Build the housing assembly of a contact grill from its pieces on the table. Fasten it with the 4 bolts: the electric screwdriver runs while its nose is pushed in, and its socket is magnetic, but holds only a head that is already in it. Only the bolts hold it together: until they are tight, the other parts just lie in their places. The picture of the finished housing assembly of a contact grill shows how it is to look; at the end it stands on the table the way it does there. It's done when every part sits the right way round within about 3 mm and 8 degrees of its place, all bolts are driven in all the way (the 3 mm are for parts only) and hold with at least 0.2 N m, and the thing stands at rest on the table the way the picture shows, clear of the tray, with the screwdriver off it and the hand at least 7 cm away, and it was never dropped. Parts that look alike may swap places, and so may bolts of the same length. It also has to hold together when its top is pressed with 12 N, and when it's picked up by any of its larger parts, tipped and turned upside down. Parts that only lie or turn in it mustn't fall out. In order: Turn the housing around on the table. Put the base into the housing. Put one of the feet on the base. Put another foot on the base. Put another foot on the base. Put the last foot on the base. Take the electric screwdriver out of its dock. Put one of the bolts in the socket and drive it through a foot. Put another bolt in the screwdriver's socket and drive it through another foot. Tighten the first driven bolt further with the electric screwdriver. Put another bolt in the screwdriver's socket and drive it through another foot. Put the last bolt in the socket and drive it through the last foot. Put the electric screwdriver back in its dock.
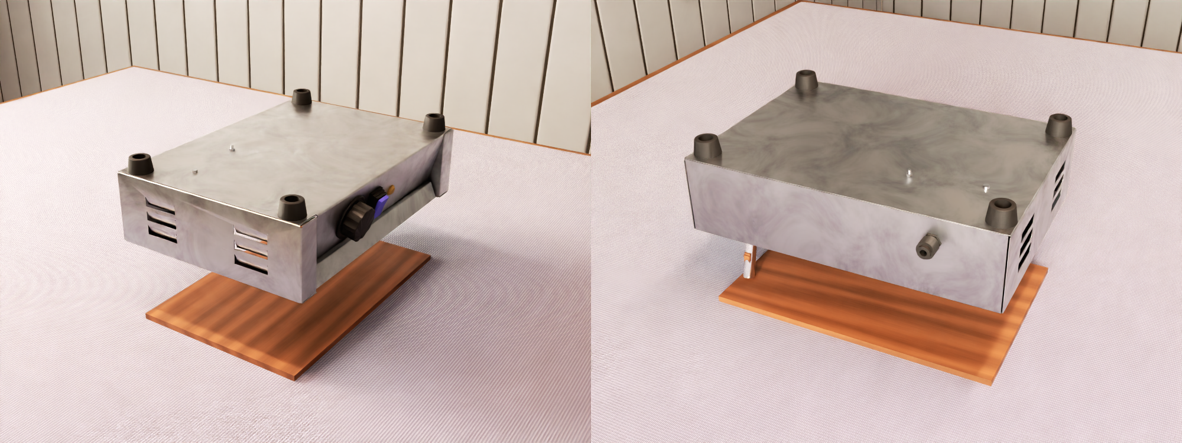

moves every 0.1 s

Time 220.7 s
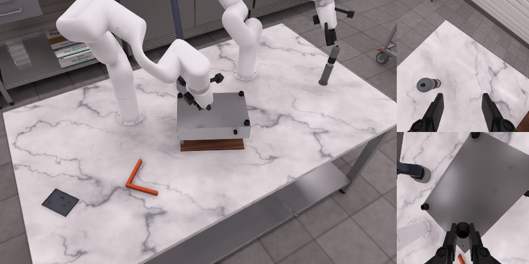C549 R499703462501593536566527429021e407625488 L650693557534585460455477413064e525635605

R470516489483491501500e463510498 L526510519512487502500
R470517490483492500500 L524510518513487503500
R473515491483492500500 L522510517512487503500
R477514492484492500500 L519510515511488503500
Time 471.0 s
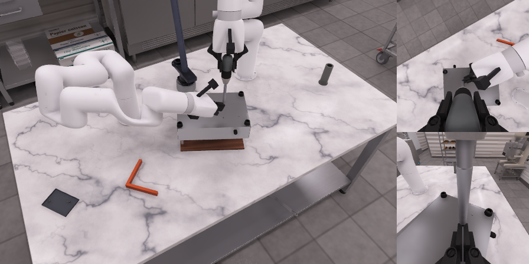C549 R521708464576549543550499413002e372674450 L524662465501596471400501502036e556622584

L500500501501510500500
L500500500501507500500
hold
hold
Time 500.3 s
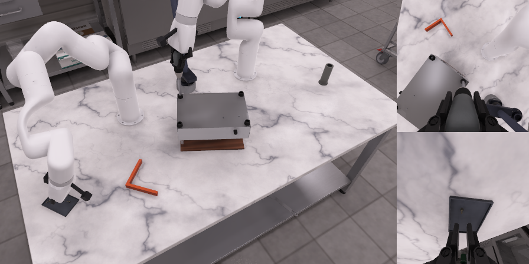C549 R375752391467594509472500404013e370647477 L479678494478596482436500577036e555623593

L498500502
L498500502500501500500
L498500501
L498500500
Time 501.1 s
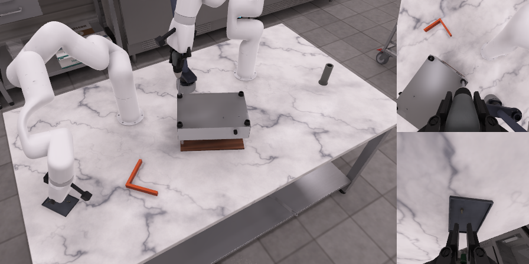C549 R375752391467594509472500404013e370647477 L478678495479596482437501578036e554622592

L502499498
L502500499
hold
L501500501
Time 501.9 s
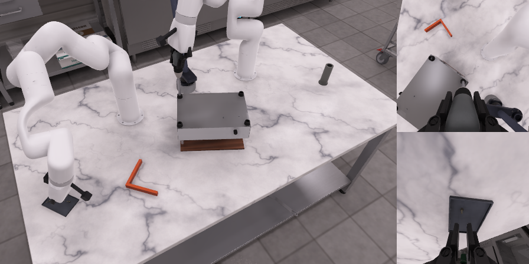C549 R375752391467594509472500404013e370647477 L478678495478596481437501577036e555623593

L499500500
L499500499
hold
hold
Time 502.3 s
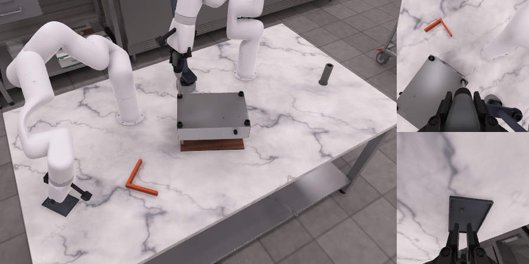C549 R375752391467594509472500404013e370647477 L478678494479596482437501578036e554622592

hold
L501500500
hold
hold
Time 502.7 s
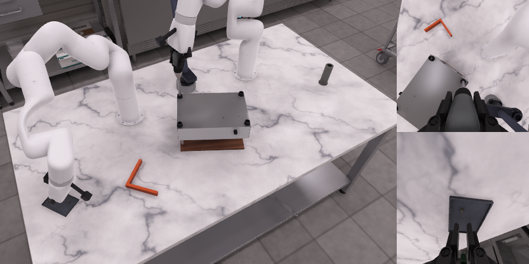C549 R375752391467594509472500404013e370647477 L478678494478596482437501578036e554623593

hold
Le504499497
hold
L500500500
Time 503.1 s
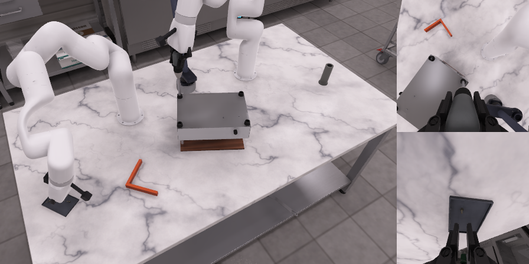C549 R375752391467594509472500404013e370647477 L478678494478596482437501578036e555622592

L500499501
hold
hold
hold
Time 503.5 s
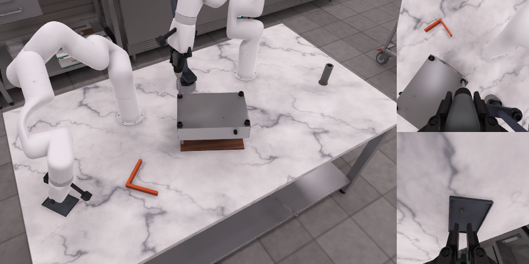C549 R375752391467594509472500404013e370647477 L478678495478596482437501578036e556622592

L499499499
hold
L501500500
L502500501
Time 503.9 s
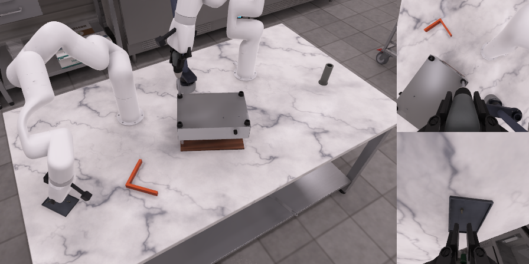C549 R375752391467594509472500404013e370647477 L478678495478596482437501578036e555622592

L503500501
hold
L500500501
L498500500
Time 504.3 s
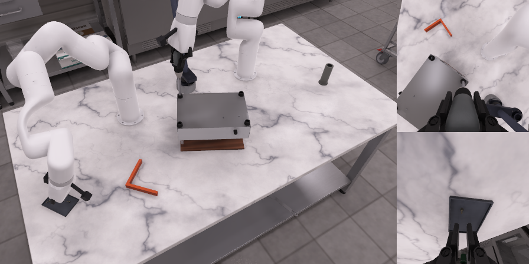C549 R375752391467594509472500404013e370647477 L479678495478596481437500577036e556622593

L497500500
hold
L500500500
L501499499
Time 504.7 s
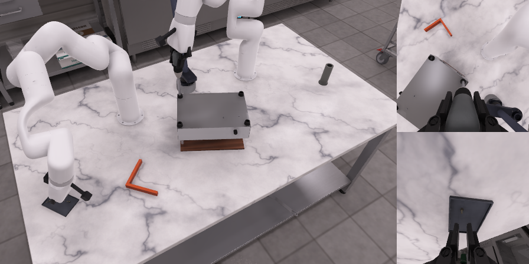C549 R375752391467594509472500404013e370647477 L478678495479596482437501578036e555622592

L502499499
L502499499
L500499501
hold
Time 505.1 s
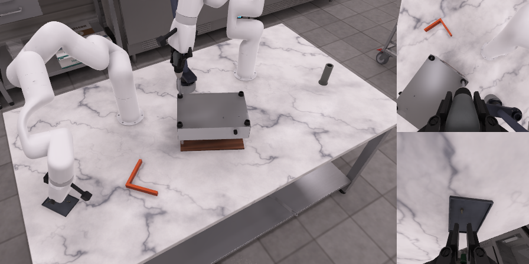C549 R375752391467594509472500404013e370647477 L479678495478596482437500577036e556622592

hold
hold
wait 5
L499500500
L498500499
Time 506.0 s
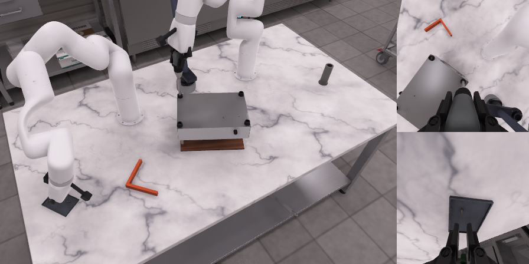C549 R375752391467594509472500404013e370647477 L478678495479596482437501578036e556622592

L497500499
L498500499
L500500499
L501500499
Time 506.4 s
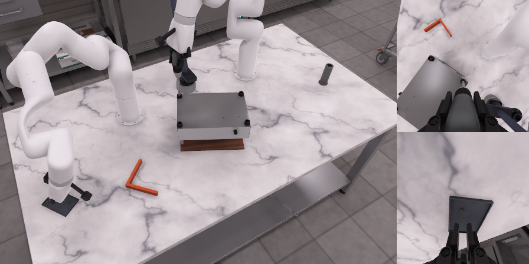C549 R375752391467594509472500404013e370647477 L478678494479596482437501578036e555622591

L502500498
L502500499
L503500500
hold
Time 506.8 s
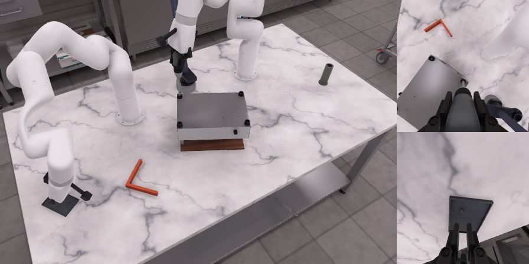C549 R375752391467594509472500404013e370647477 L479678494478596482437500577036e556622592

L502500501
L502500502
hold
L500500502
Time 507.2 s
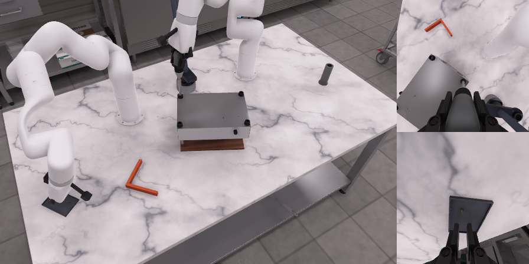C549 R375752391467594509472500404013e370647477 L479678495478596481437501577036e556622593

L499500502
L499500503
L499500502
L498500501
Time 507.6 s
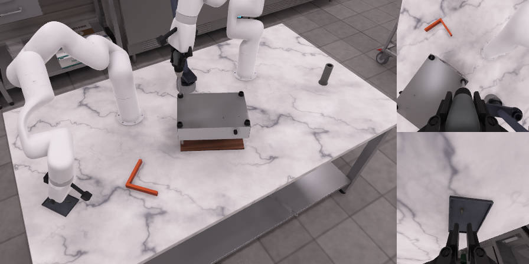C549 R375752391467594509472500404013e370647477 L479678495478596481437501578036e556622593

hold
L498500500
L498500499
L498500499
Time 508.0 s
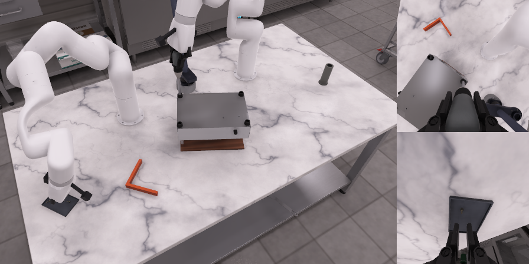C549 R375752391467594509472500404013e370647477 L478679495479596482437501578036e555622592

L499498498
L499497498
L500498497
L501499498
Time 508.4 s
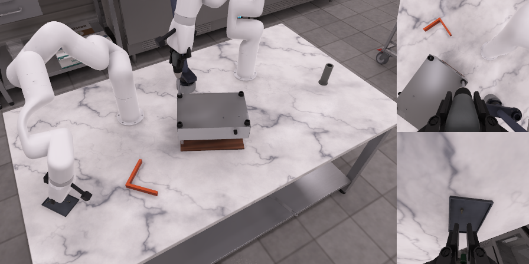C549 R375752391467594509472500404013e370647477 L478679495479596482437500578036e555622591

L502500498
hold
L502501499
L502500500
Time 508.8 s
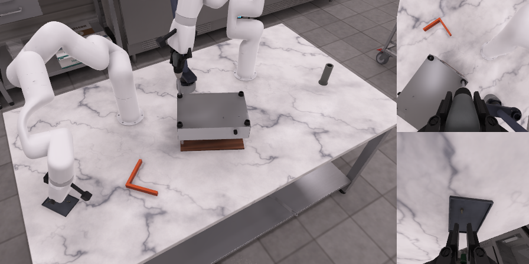C549 R375752391467594509472500404013e370647477 L478679494478596483437499578036e555622591

L502500501
hold
L501500502
L500500502
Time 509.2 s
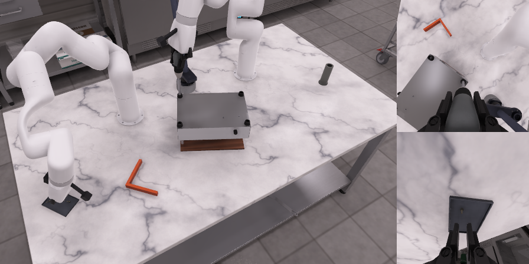C549 R375752391467594509472500404013e370647477 L479679495478596482437500577036e556622593

hold
L498501500
hold
L498500499
